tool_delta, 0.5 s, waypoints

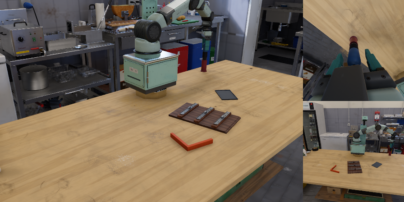R 399 465 2078, 1 100 0, 8 0 -100, 70. Camera 647, 0 40 92, 100 0 0

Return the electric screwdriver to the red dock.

R486517412
